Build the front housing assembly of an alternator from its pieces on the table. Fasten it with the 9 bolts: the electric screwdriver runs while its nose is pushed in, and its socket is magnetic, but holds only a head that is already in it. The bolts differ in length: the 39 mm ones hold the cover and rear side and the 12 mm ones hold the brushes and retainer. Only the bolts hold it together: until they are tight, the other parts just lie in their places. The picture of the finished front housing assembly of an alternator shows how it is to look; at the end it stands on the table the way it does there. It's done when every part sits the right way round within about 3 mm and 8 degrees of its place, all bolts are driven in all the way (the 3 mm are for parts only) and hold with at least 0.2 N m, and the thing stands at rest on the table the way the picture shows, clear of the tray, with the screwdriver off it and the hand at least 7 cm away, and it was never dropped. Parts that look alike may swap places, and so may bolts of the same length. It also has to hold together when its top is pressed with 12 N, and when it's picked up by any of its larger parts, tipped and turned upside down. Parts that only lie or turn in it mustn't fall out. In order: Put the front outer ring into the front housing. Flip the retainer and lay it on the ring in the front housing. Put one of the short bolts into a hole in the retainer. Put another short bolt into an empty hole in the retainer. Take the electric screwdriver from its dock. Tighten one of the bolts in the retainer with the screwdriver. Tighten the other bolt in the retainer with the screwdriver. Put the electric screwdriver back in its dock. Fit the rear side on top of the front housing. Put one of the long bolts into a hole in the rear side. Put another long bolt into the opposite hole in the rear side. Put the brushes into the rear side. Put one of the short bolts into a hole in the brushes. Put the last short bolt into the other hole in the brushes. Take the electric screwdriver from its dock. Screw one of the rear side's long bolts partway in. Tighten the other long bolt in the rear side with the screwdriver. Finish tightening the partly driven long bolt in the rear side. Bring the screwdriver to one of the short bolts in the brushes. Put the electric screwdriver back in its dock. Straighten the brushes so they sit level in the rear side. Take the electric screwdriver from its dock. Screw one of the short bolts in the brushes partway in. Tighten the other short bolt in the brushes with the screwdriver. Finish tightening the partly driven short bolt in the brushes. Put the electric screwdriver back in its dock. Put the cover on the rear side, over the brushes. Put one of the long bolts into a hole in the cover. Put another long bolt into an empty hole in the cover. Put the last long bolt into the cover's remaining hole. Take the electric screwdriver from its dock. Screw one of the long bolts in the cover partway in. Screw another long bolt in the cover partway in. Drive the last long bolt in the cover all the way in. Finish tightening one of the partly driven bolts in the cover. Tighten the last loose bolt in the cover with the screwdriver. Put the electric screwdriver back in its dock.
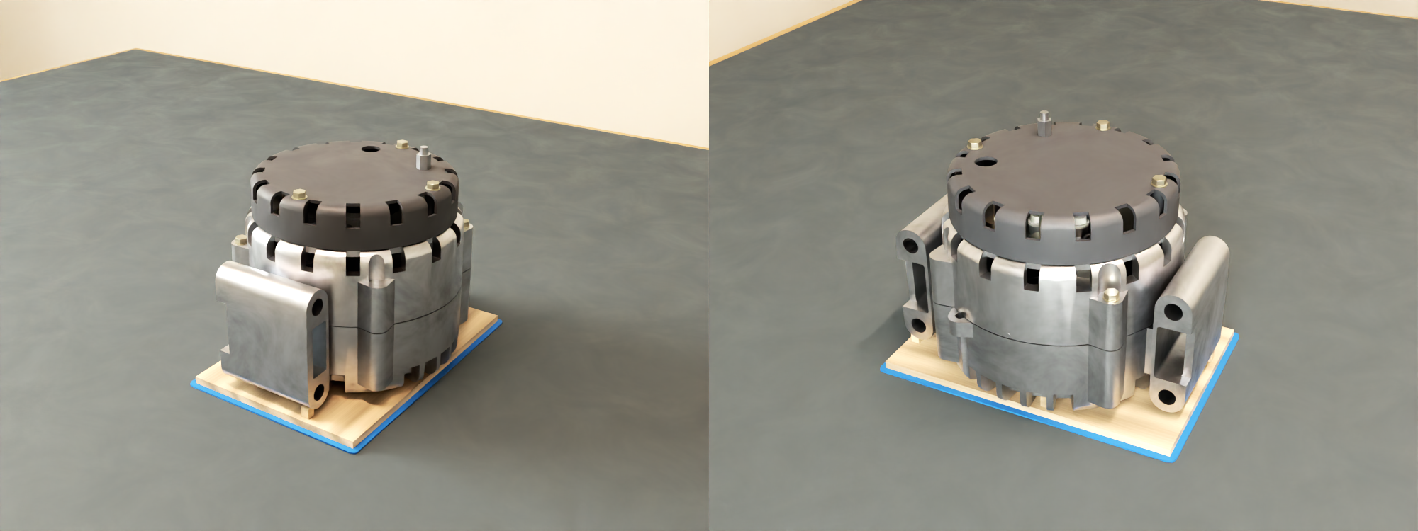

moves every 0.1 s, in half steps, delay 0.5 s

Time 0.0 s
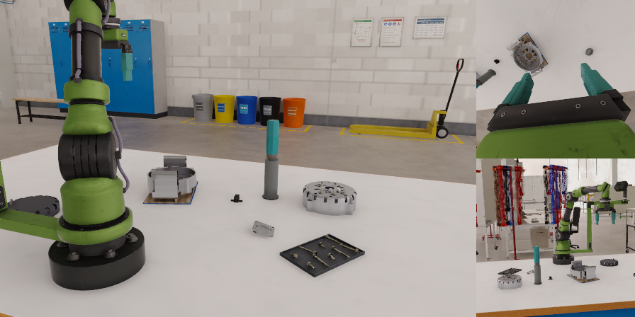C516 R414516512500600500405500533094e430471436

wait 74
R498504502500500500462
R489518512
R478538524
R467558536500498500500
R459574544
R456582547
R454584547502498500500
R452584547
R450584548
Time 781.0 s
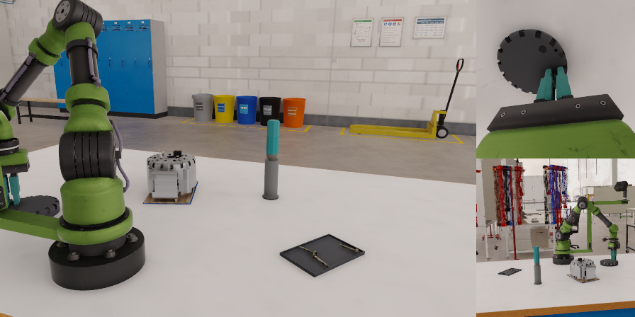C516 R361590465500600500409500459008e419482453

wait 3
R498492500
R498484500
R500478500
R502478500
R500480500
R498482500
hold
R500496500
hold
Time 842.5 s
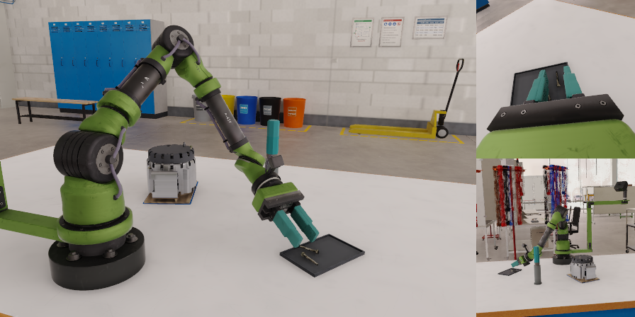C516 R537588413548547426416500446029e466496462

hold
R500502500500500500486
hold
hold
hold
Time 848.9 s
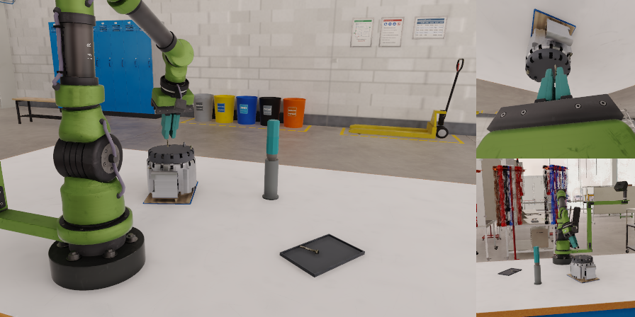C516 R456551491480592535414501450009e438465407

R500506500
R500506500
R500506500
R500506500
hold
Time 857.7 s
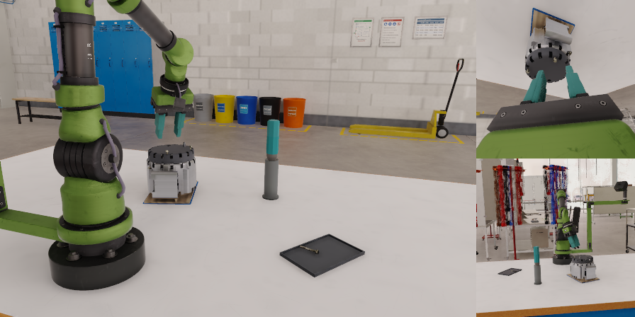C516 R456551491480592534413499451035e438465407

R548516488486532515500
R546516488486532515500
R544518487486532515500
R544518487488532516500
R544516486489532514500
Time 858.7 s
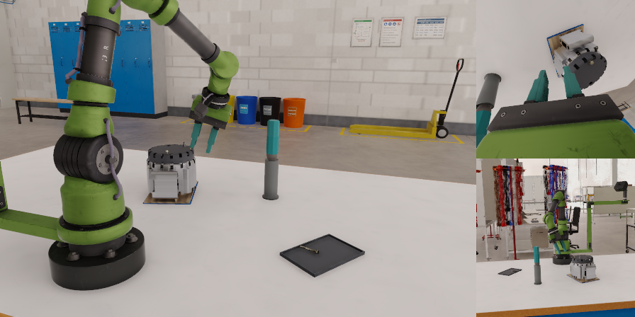C516 R479559486471592525405469508033e447468424

R543514475489532514500
R541514474488532516500
R541514474488532516500
R541514472488534516500
R540516468488534516500
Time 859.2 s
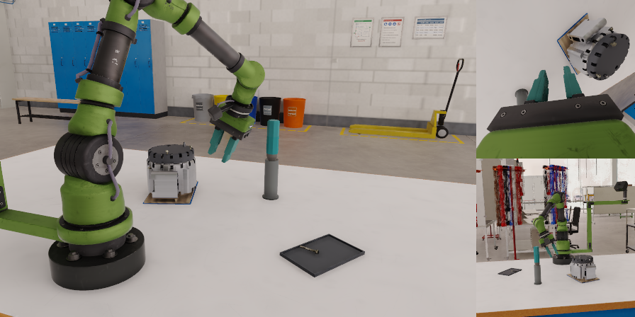C516 R491563481466591524418458539033e454471431

R541518466488532516500
R541516466489532514500
R539514464488532516500
R539514462490532516500
R539516462490532516500
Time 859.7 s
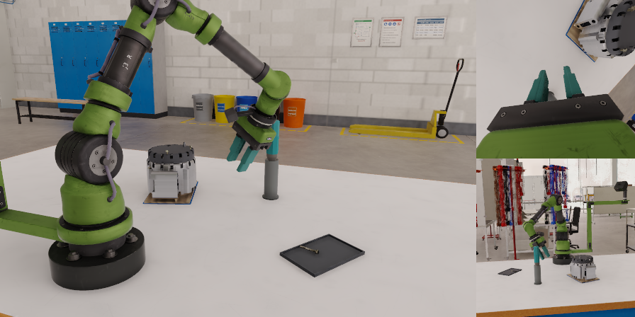C516 R502567474460588526441454567033e463476436

R538516461488532516500
R536516461488532516500
R534518459490532516500
R533518456490532516500e537530498
R533516456490532516500
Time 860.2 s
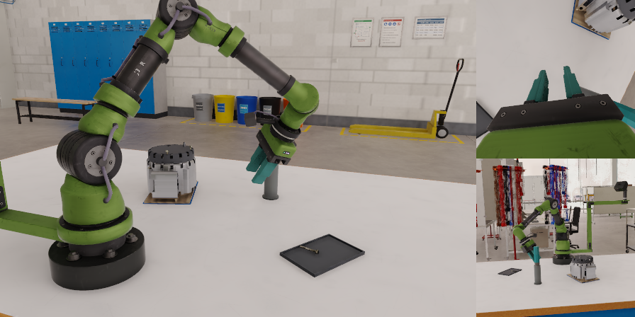C516 R513571464455584530472455585033e473482438

R531516456490532516500
R530516451490532518500
R528516451490532518500
R528516449490532516500
R526516449490532518500
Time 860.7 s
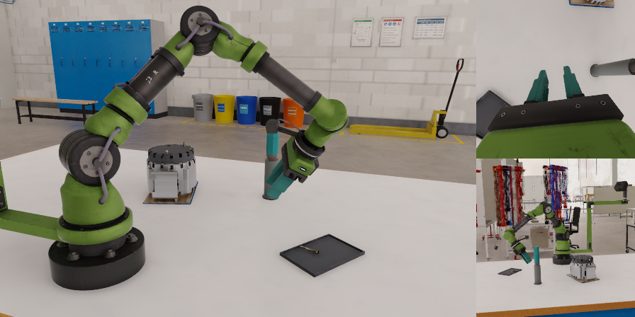C516 R523576453452580535506463593033e484489437

R527514447490532518500
R525514446492530519500
R523514446492530519500
R520514447492530519500
R517514451494528517500
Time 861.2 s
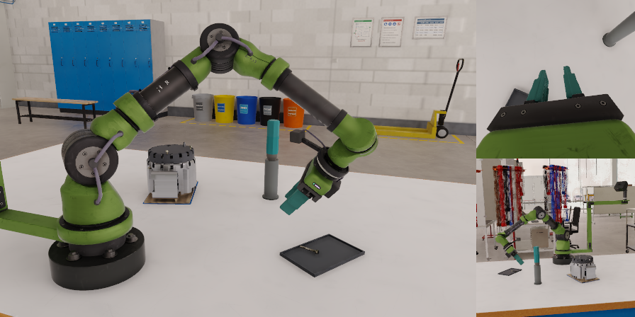C516 R531580440451576543540475589033e494497433

R515512460495524513500e519530478
R511508472496516509500
R506504485499508506500
R502502492
hold
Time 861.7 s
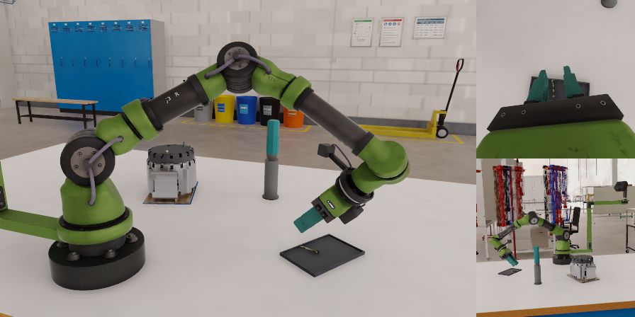C516 R538584425451571551567492574033e503506424

hold
hold
hold
hold
hold
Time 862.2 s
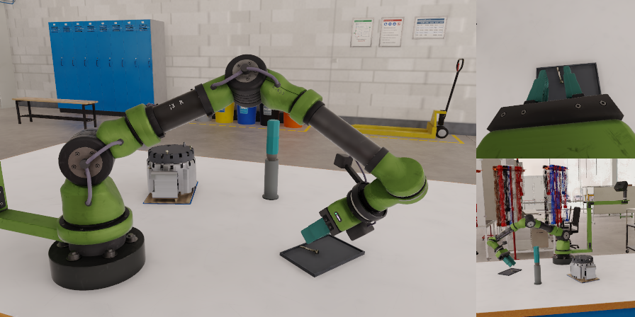C516 R540586418453568556576500565033e506511419

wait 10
R502500502500498500500
R503500505500490500500
R505500505500482500500
R505500503500482500500
R503500503500488500500
R502500502500494500500
R500500500
hold
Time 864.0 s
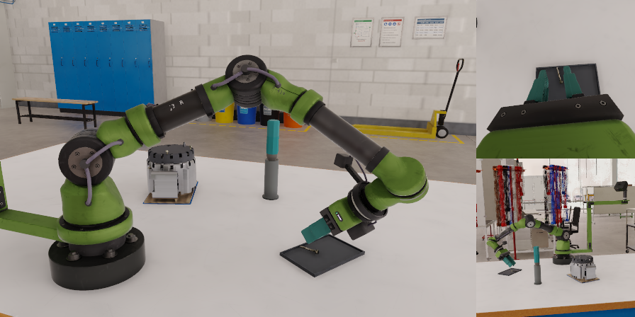C516 R540586418451568554574500567033e507511419

hold
hold
hold
hold
hold
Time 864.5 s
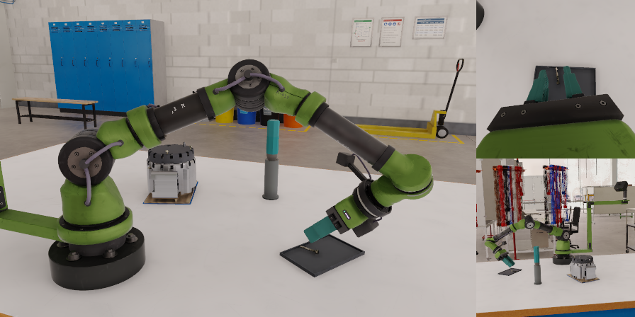C516 R541586419446568549567500574033e508513418

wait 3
R500510500500498500482
R500528500e508524512
R498536500500498500500
R498532502e507528514
R500522502
R500514500
R500508498
hold
hold
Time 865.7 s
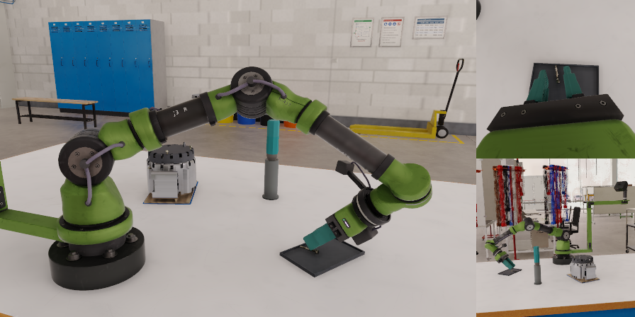C516 R541590419445568548566500575030e509517420

R500502500500500500486
hold
hold
hold
hold
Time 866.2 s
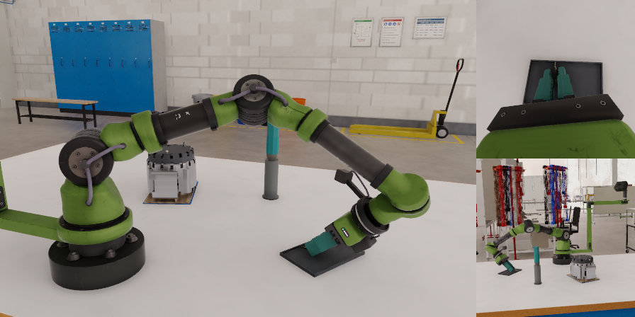C516 R541594419445568548566500575015e510520421

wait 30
R500486500
R500466500
R500444500
R498430502
R498416502
R498402502e476446490
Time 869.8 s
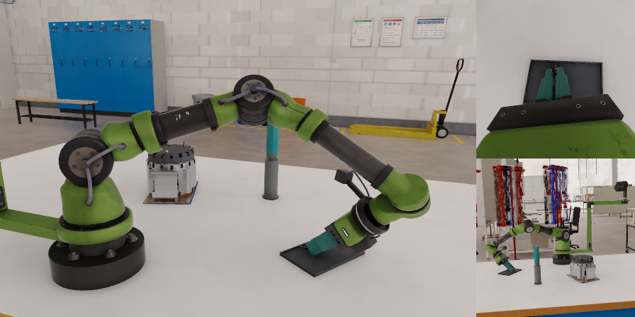C516 R541594419445568548566500575009e510520421

R497396503
R499394506
R499394506
R494396507500498500500
R484404515495496495500
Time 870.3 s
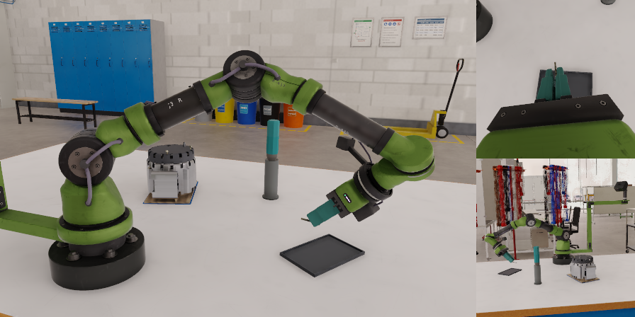C516 R541575419445569548566500575009e506509419

R471412526492494490500
R460422542489490487500e435442541
R449434552486488482500
R443452561485486478500e409442547
R438472566483486476500
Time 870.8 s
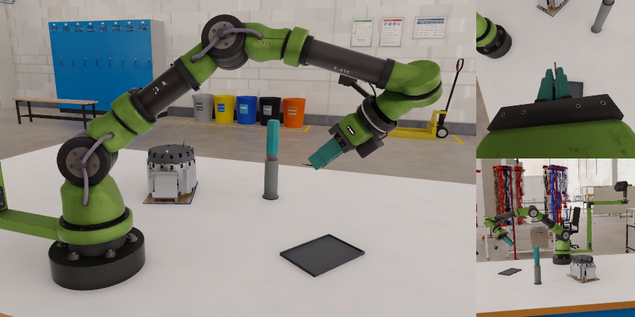C516 R539547421446570547565500576009e497495413

R435490569481486475500
R434502571483486474500
R434504571483486474500
R434504573483486474500
R436502574486486472500
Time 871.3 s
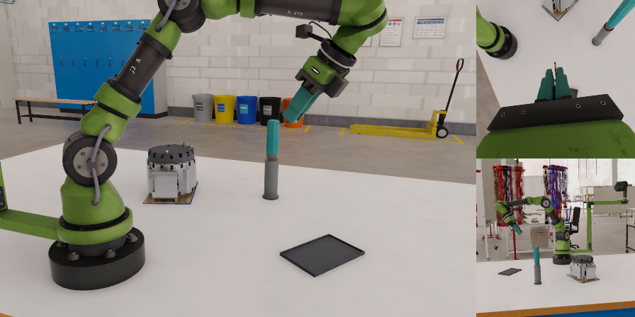C516 R527529434455583532557499582009e478479422

R437500576486484470500
R439500576486484470500
R437500576488486471500
R437498576490486471500
R437496576490486471500
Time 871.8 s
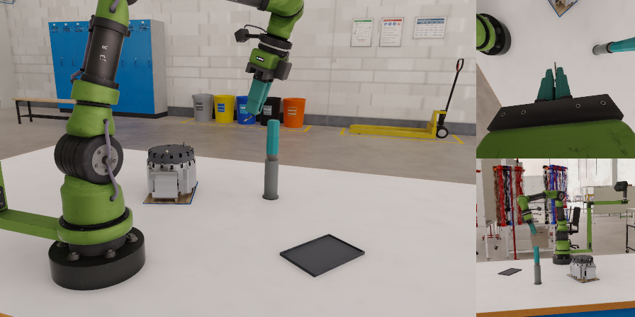C516 R509529454475596513545500589009e452468422

R436496574490486471500
R436498574491486469500
R436500576493486470500
R435498577495484470500
R437498578495484468500
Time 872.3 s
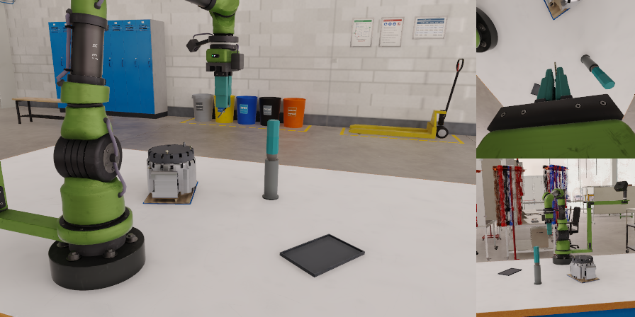C516 R492529475502600499532500595009e442466415

R439500580495486468500
R436506582497486469500
R436512582497484469500
R440526574496484470500
R446546564498488473500
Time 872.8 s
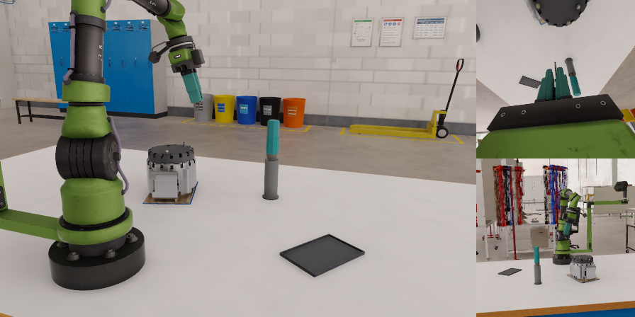C516 R474528495531595494518500598009e438467422

R463568545500490482500
R480582524502494492500
R494576509500498498500
R500558502
R500534498
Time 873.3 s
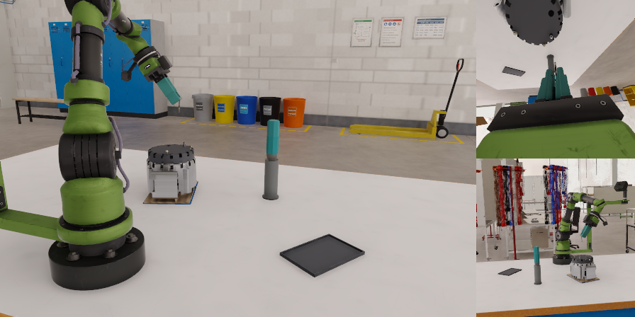C516 R457532517558581497505501600009e430473440

R500512498
hold
hold
hold
hold
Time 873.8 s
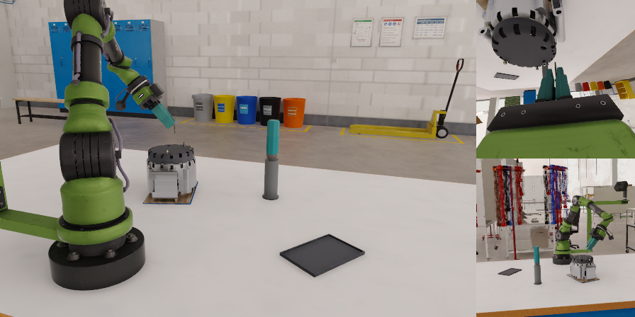C516 R453551522563577499501500600009e425479450

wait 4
R500508500498500500500
R500520500494498501500
R498522500
R498514500498498500500
R500508500
R500506500
R500506500
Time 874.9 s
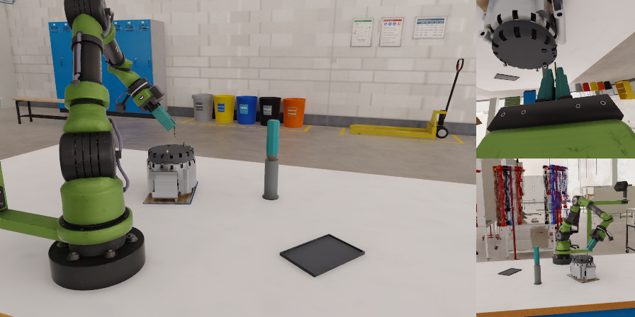C516 R453552521563577499501501600009e425479450

R500506500
R500506502
R500506502
R500504500
hold
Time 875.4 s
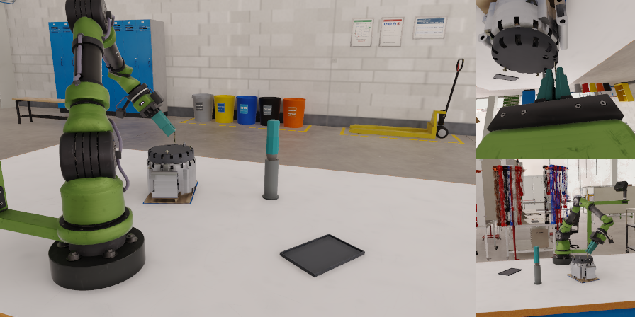C516 R453556521563577498500503600009e425481452

hold
hold
hold
hold
R500504500
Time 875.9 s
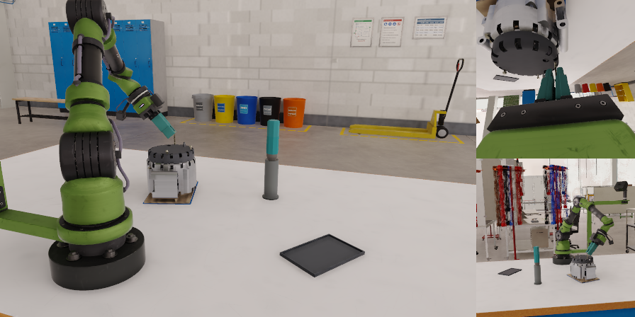C516 R453557522563577498500503600009e424481452

R500508500
R500510500
R500510500
R500510502
R500510502
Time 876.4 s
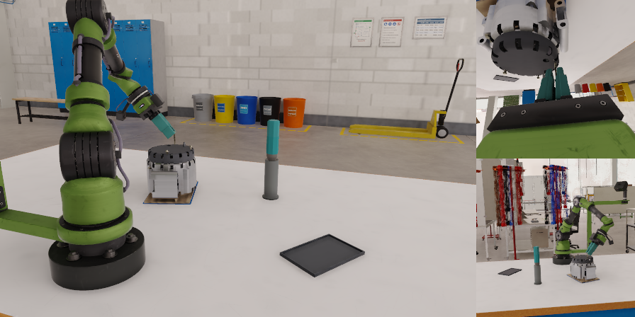C516 R453557522563577498500503600009e424481452

hold
hold
hold
hold
hold
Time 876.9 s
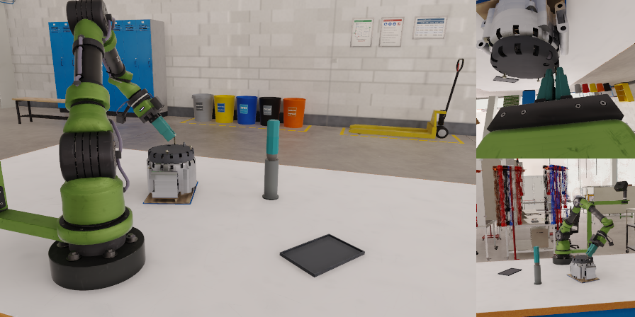C516 R453560522563577498500503600009e424482453

R500500500500500500514
R500500500500500500506
hold
hold
hold
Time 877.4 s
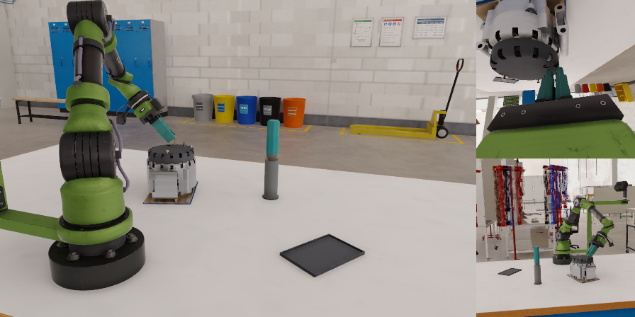C516 R453560522563577498500503600009e424482454

hold
R500494500
R498482500
R498472500500500500526
R500466500
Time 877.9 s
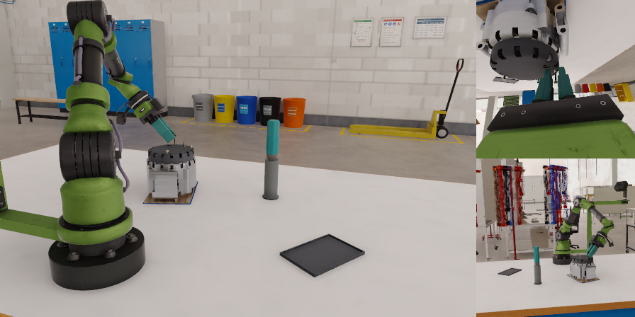C516 R453560522563577498500503600015e424482454

R500466498
R500470498
R500480498
R500490500
hold
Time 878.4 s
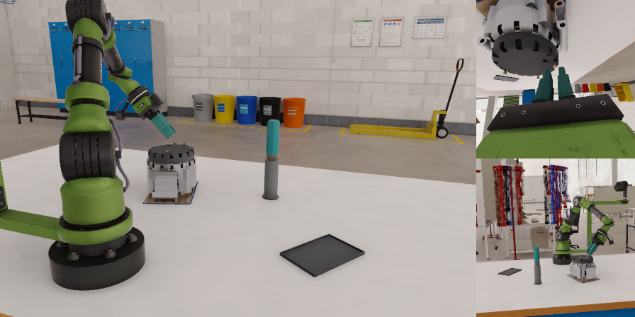C516 R453556522563577498500503600015e424481452

hold
hold
hold
hold
hold
